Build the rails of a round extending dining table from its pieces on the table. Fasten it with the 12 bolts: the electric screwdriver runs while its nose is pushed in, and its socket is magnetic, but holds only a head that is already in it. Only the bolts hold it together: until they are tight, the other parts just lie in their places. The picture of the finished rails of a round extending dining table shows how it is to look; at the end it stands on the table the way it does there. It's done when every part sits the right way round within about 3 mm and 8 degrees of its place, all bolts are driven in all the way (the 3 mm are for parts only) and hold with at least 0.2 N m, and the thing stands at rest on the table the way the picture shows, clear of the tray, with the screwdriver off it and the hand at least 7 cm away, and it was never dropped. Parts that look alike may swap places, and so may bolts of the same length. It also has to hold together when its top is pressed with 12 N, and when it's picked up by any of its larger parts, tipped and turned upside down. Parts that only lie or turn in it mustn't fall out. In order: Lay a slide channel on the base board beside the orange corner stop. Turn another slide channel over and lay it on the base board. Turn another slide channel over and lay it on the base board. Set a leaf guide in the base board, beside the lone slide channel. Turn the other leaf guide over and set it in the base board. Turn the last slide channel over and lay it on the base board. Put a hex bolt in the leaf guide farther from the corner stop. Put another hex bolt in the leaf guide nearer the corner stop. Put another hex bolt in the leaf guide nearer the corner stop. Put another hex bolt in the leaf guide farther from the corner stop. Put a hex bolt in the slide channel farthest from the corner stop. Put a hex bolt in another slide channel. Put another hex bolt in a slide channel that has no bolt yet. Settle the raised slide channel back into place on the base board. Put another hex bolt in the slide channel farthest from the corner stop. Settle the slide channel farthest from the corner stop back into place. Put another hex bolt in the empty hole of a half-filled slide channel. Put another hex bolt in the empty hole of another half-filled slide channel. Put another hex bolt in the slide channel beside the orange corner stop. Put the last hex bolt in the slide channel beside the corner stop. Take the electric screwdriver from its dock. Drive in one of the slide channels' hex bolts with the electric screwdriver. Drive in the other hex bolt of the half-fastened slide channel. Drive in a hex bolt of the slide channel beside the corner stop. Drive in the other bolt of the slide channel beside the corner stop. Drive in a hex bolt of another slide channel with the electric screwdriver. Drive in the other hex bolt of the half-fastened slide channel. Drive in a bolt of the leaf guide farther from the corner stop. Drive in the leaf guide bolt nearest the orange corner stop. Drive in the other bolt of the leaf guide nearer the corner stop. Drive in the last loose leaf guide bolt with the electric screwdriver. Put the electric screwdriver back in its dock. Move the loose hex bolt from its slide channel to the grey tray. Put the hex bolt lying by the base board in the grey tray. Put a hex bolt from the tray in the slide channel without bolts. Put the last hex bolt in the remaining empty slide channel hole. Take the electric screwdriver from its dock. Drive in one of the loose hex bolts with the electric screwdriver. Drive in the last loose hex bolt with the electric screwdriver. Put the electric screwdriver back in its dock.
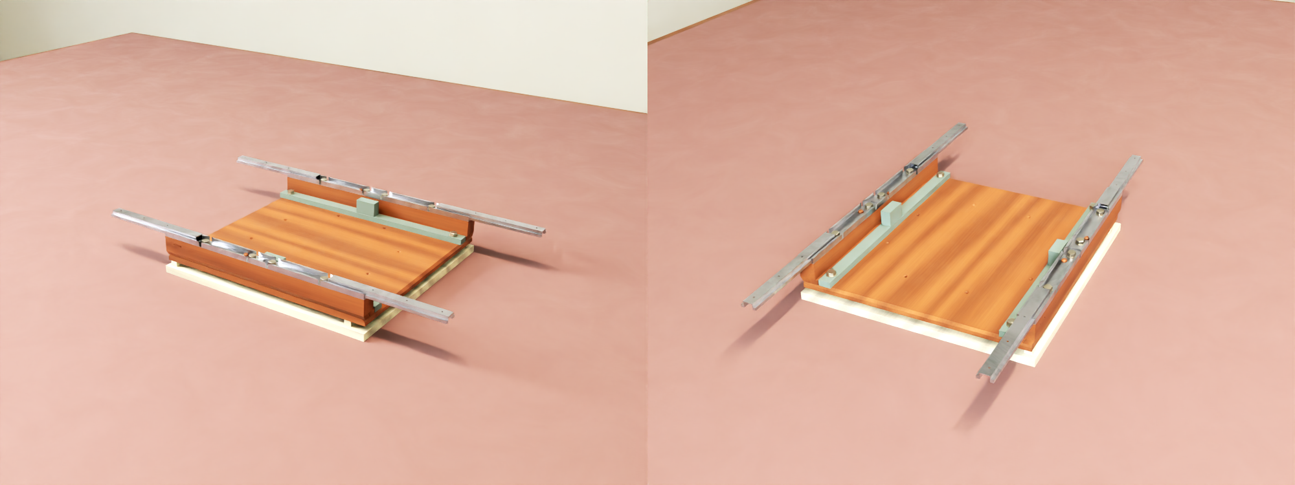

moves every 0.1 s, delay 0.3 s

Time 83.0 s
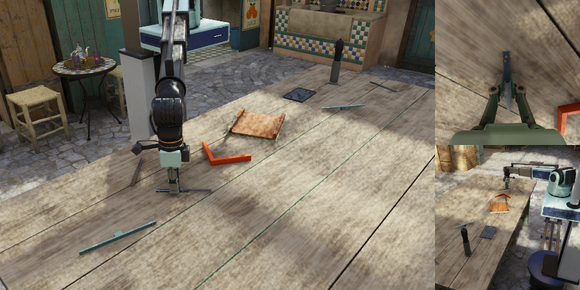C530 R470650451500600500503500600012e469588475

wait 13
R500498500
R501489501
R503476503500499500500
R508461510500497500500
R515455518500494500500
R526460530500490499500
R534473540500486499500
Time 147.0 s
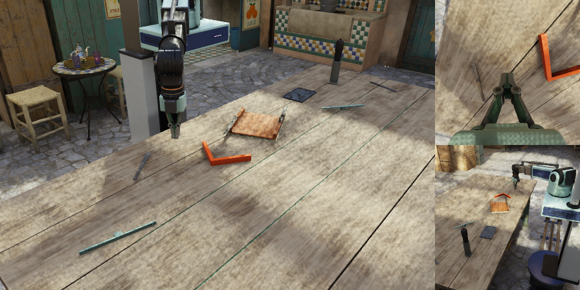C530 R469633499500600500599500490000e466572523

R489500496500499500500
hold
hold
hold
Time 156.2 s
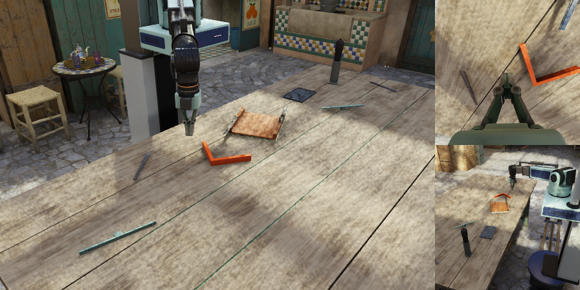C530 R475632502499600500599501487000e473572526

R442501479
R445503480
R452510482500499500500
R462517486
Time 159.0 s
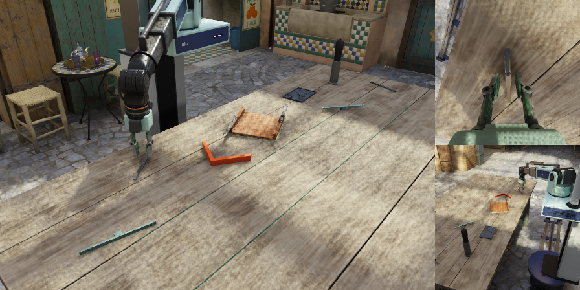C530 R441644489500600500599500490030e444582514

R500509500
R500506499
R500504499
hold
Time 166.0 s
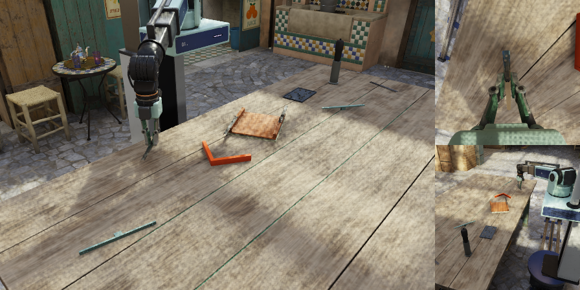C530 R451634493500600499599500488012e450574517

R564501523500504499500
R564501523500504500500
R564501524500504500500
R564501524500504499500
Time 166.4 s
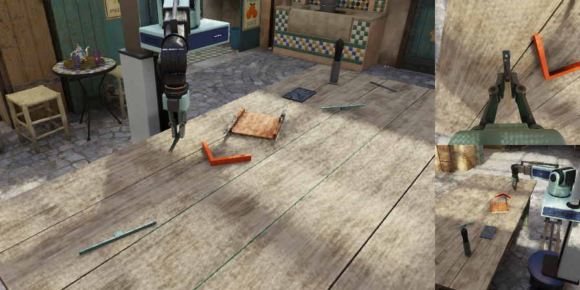C530 R474632501500600500599500484012e472571526

R564501524500504499500
R563501524
R563500524500503499500
R563500524500504499500
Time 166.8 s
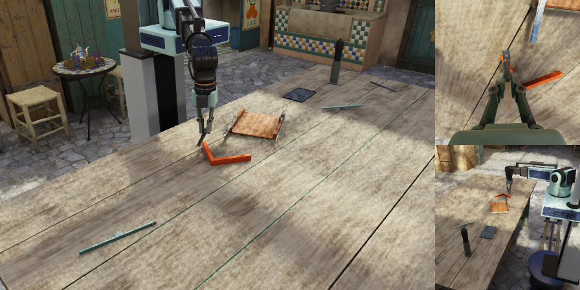C530 R492632508499600500598501480012e485572531

R564499524500504499500
R564499524501504500500
R564500524501504500500
R564500524501504500500
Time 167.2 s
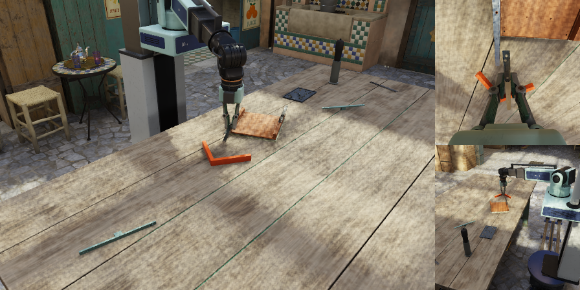C530 R513633516500600500597500476012e503572538

R562501523500504499500
R558501521500503499500
R549506518500503499500
R537512513
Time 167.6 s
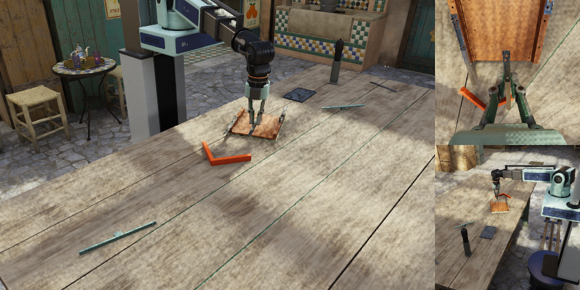C530 R534632524499600500596501471012e521572544

R524518509
R512518505
R505514502
hold
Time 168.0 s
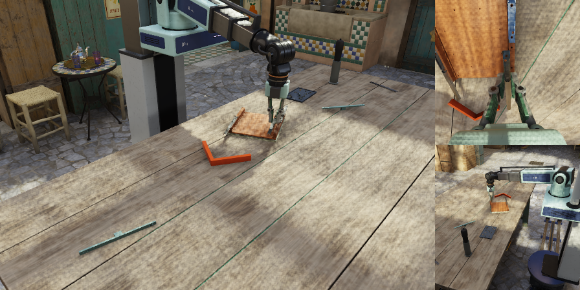C530 R550635529500600500595501468012e535573549

hold
R500501500
hold
hold
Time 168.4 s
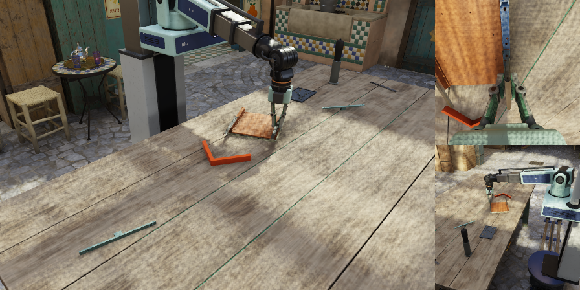C530 R552639530500600500595500468012e538577549

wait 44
R499502499
R499504499499500500500
R499505499
R500504500
R501503501
R501503501
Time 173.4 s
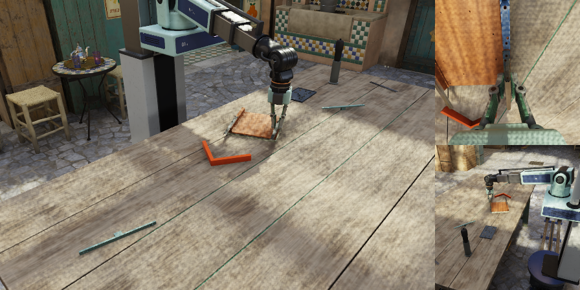C530 R552640530500600500595500468012e538578549

hold
R500502500500500500514
R500501500500500500510
hold
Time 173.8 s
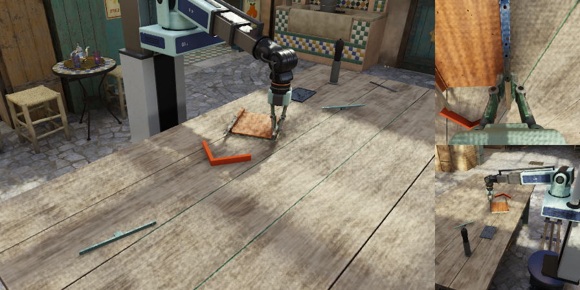C530 R552641530500600500595500468012e538579550

hold
hold
hold
hold
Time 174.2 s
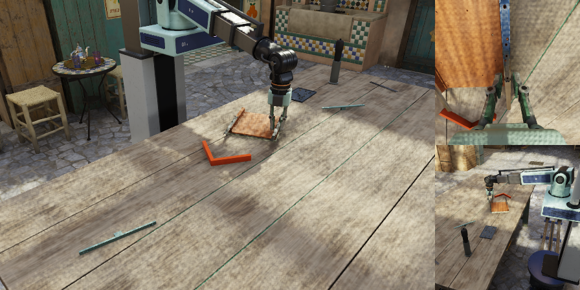C530 R552642530500600500595500468022e538580550

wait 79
R500498500
R499490499500501500500
R497480497501502500514
R489474488503507499500
R479475478505512498500
R469483468507517497500
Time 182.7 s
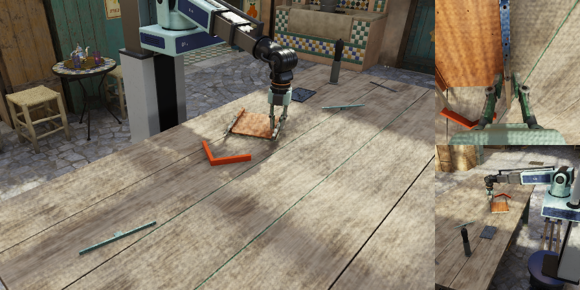C530 R552640530500600500595500468022e538579550

R464491463508520496500
R462497461508521496500
R461500460508522495500
R461500459507522495500
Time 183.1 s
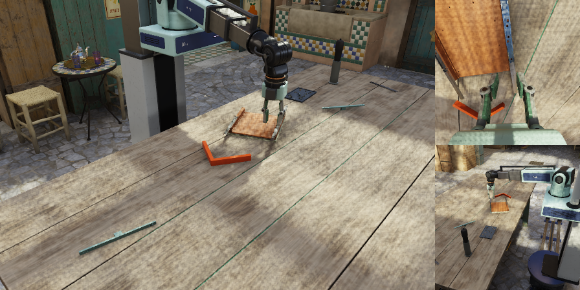C530 R545633523503600505589500455036e532572543

R461500459507522494500
R462500459506522494500
R462500460506521493500
R462500460506521493500
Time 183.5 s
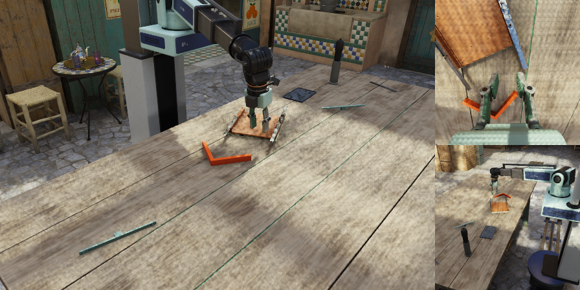C530 R533632510511599512575500434036e519572527

R463500460505522492500
R463500460505522492500
R463500459504522492500
R462499459504522492500
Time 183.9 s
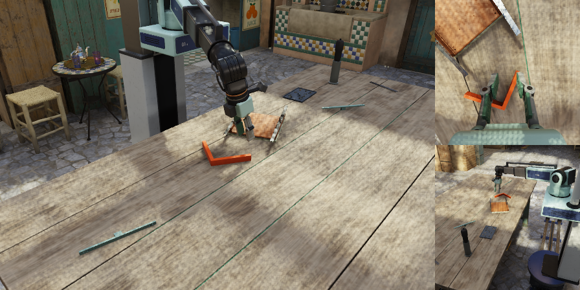C530 R518632495524596516555500416036e499574509

R462499459503522492500
R463499459502522491500
R463500459502522491500
R463500459501522491500
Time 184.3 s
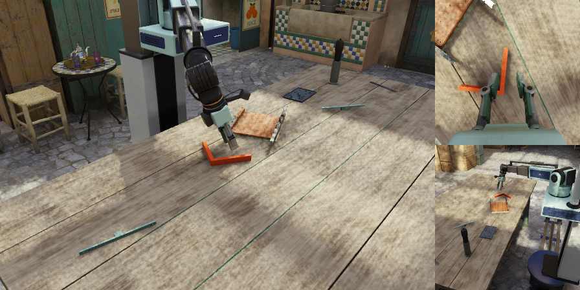C530 R508632483535593513535501406036e486575501

R462500459501522491500
R461500459500522491500
R461500459499522490500
R462500458499522490500
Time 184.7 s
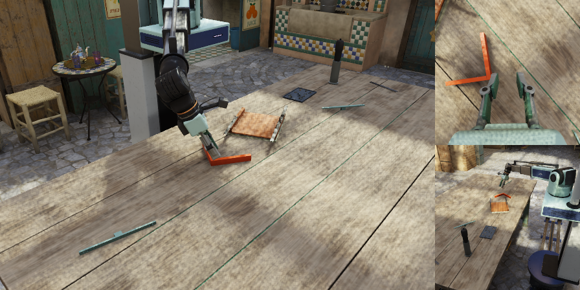C530 R494632468548588504507500400036e466578490

R463499458498522491500
R462499458498522491500
R461499458497521491500
R461500458496521491500
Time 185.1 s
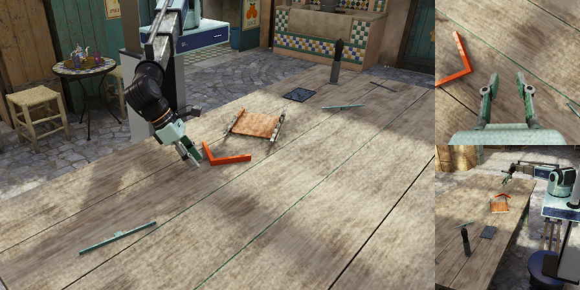C530 R483632456556583492485500401036e454580485

R461500457496522492500
R462500457496522492500
R461499457495522492500
R462499458494522492500
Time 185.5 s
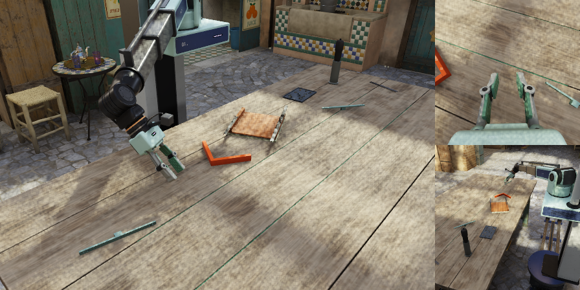C530 R470632442560576476462500408036e440583480

R461499458494522492500
R461499458493522493500
R461500458493522494500
R463505461493521495500
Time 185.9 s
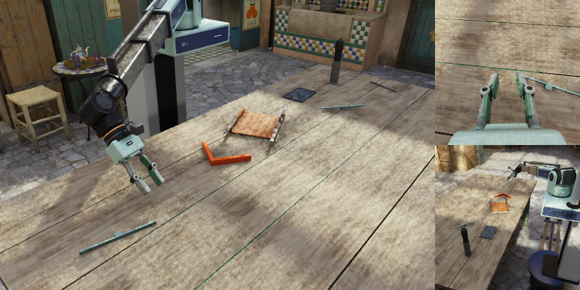C530 R456631426558568455438500422036e427588476

R467512466494519495500
R475521475495514496500
R483527484497509498500
R492526492
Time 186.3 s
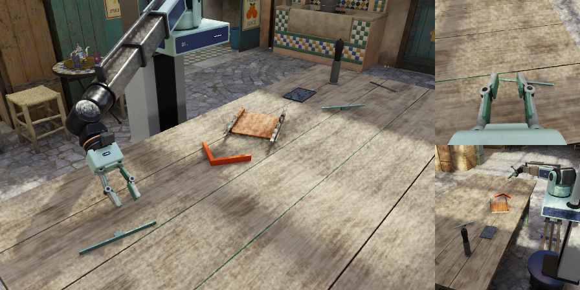C530 R445632414550561439423500437036e422591473

R497521497499502500500
R499514500
hold
R500502500
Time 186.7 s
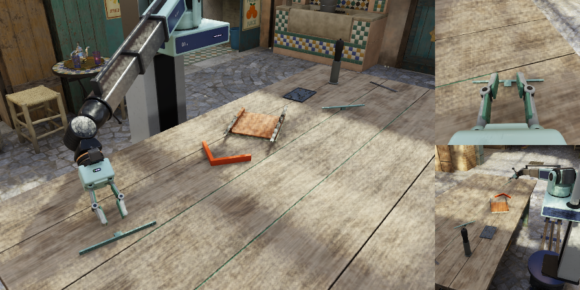C530 R439641408545558432416500445036e419601471

hold
hold
hold
hold
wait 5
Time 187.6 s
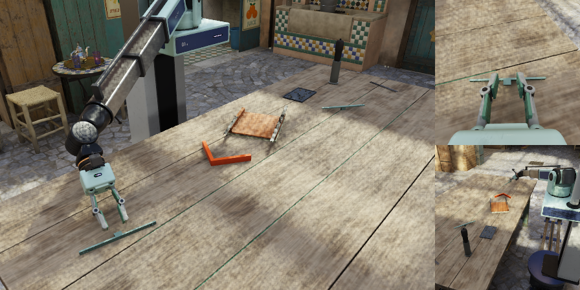C530 R439642409545558432416500445036e419603471

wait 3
R500504500
R501511500
R501515500
R502515500
R501512500
R501509500
R500506500
